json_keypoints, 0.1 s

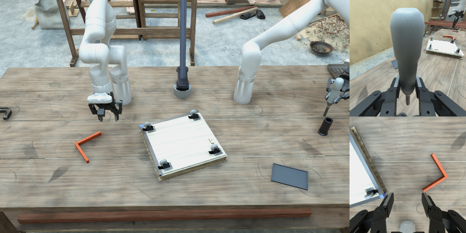R 400 -330 952, 0 0 -100, 0 -100 0, 59. L 328 646 991, 60 -69 -40, -76 -65 -1, 29. Camera 1311 -56 1812, -73 1 -69, 1 100 0
{"right": {"points": [399.8, -330.2, 1071.7, 399.6, -290.4, 951.9, 399.9, -369.0, 951.5]}, "left": {"points": [255.5, 729.2, 1038.6, 309.3, 630.3, 990.2, 346.4, 662.4, 990.9]}}

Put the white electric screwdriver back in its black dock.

{"right": {"points": [399.7, -330.3, 1071.8, 399.6, -290.4, 952.0, 399.9, -368.9, 951.6]}, "left": {"points": [238.1, 760.9, 1019.5, 302.6, 667.0, 976.9, 330.8, 694.6, 977.2]}}
